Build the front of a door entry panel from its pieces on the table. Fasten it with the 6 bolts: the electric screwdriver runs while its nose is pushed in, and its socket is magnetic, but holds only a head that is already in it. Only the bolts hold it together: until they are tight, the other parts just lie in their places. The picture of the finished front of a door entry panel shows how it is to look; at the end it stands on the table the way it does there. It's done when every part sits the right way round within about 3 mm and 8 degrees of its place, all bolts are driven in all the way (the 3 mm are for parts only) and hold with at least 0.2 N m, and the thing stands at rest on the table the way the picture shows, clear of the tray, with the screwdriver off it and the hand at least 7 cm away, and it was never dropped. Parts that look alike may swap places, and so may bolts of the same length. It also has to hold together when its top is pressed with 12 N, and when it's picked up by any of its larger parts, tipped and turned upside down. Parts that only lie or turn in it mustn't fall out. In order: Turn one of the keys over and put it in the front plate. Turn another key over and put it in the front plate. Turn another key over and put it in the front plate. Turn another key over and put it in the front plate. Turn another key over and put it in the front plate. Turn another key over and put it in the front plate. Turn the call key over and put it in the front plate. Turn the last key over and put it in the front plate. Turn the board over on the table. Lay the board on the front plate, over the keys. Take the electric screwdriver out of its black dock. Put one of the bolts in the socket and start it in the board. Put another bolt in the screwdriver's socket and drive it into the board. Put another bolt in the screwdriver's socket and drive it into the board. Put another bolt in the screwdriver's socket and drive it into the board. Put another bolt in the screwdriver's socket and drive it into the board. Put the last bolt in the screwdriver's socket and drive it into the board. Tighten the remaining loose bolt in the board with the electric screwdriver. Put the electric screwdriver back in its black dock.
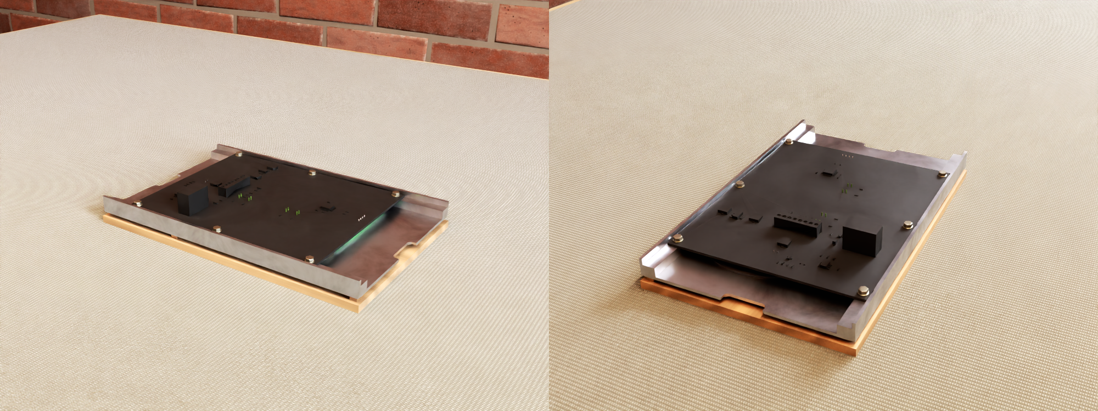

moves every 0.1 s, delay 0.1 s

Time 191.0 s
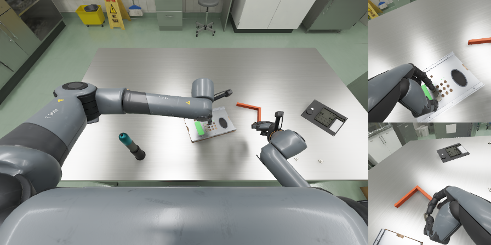C560 R580639331451564559587539530000t517536608i525556609m506545563r486542556e602595207 L527637336533586461526453416011t517474623i525435625m506456575r487460567e429574309 E500560

R472496501507494510500 L491495504491485496500
R472495502506494510500 L490494504490485496500
R472494503506494511500 L489494504490486496500
R473495503506494511500 L488494504490486496500
R474495503506494511500e498501501 L487494504490486496500
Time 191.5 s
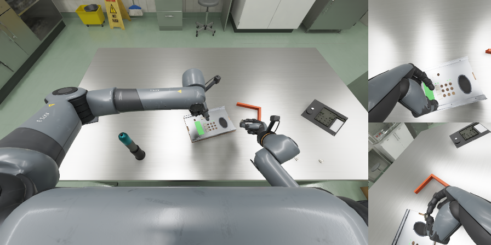C560 R562635332432543560573551546000t517536608i525556609m506545563r486542556e599596205 L522633338552575459544435438011t517474623i525435625m506456575r487460567e423576306 E500560

R474496503506494511500 L487493504489487496500
R474496502506494511500 L487492504488487495500
R475496503505495511500 L486492505488487495500
R475496504504495511500 L485492504488488496500
R475497504504495512500 L484491504487489496500e489497496
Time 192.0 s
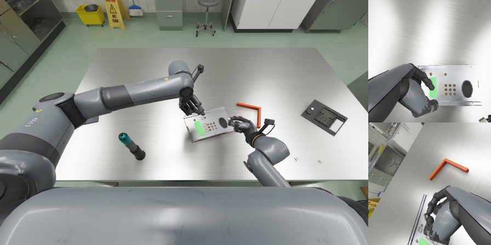C560 R549633333421524556558558557000t517536608i525556609m506545563r486542556e597599207 L516629340567562459550422463011t517474623i525435625m506456575r487460567e417577303 E500560

R475497504504495512500 L484491505486489496500
R476496503504495512500 L483492504486489496500
R476495503504495512500 L483492503486490497500
R476496503504496512500 L484492504487492497500
R476496504504496512500 L486493503488493497500
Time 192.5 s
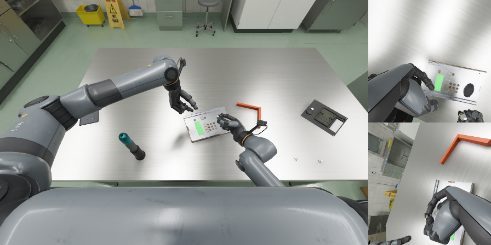C560 R535630335413501549538565566000t517536608i525556609m506545563r486542556e596602212 L507624343579546460548413494011t517474623i525435625m506456575r487460567e411576300 E500560

R476497505503496513500 L488493503489494498500
R476497505503496513500 L490493502490495499500
R476496505503496513500 L491494501491496499500
R476496504503497512500 L492495501493497499500
R478496504502497511500 L493495501495499500500
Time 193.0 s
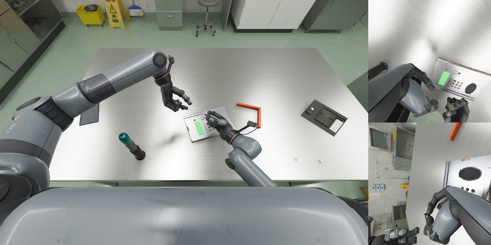C560 R522627337412477542517567572000t517536608i525556609m506545563r486542556e594607219 L502620344585536461545412516011t517474623i525435625m506456575r487460567e409576299 E500560

R481497503501498509500 L494496500497499500500
R483496503501499506500 L498497499
R484495503 L501499497499500500500
R485494503500499501500
R488495503
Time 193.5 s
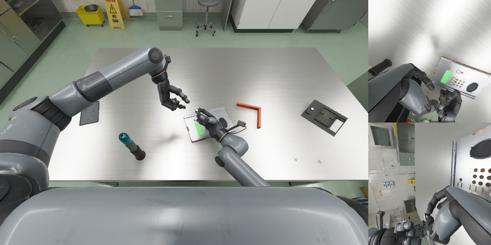C560 R512625339415466540507567574000t517536608i525556609m506545563r486542556e589611223 L500618343585534461544413520011t517474623i525435625m506456575r487460567e409576299 E500560

R494498502500500500500
hold
R500500500
hold
hold
hold
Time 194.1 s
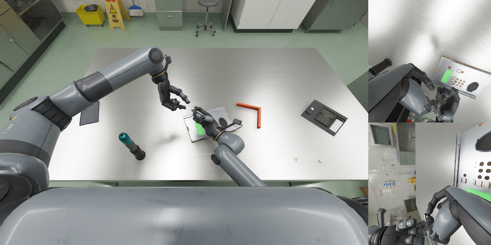C560 R509624340415465539507567574000t517536608i525556609m506545563r486542556e587612223 L500619343585534460544413520011t517474623i525435625m506456575r487460567e409576299 E500560

hold
Rt501506497 L502500499
L507502497
L512504496
L513506495
L512506495
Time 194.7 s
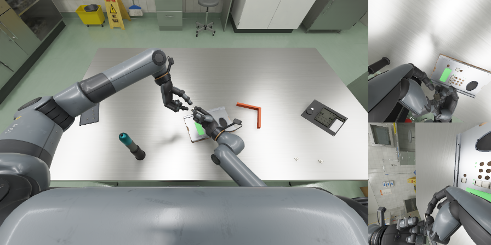C560 R509624340415465539507567574000t517536608i525556609m506545563r486542556e587612223 L504620342585534460544413520011t517474623i525435625m506456575r487460567e411577300 E500560

L508505496
L505502497
L504501498
L504501499
hold
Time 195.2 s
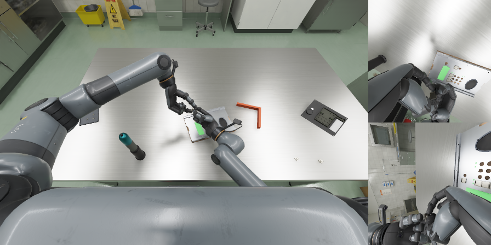C560 R509624340415465539507567574000t517536608i525556609m506545563r486542556e587612223 L508622340585534460544413520011t517474623i525435625m506456575r487460567e413578300 E500560

hold
L500500500
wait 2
Lt500494500i500504500
Lt500491500
Lt500496500i500504500
Lt500501500i500505500
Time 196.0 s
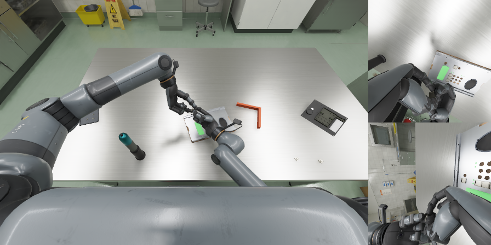C560 R509624340415465539507567574000t517536608i525556609m506545563r486542556e587612223 L508622340585534460544413520005t517468624i525438625m506456575r487460567e413578300 E500560

hold
Lt500496499i500502499m500500499
Lt500493498i500503498m500500497r500500497
Lt500493499
Li500504499m500500497r500500497
